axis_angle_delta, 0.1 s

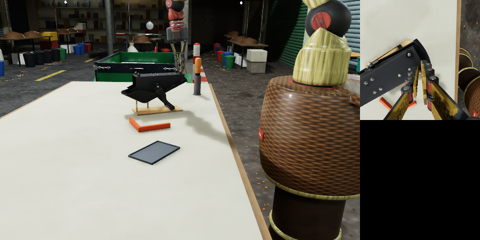R 498 -402 201, -9 3 -100, -99 6 9, 6. Base. Camera 461 969 400, 2 -95 -31, -100 -3 1

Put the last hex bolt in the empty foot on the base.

position: 0.0 0.0 0.0; gripper: 2.1
base: 0.0 0.0 0.0
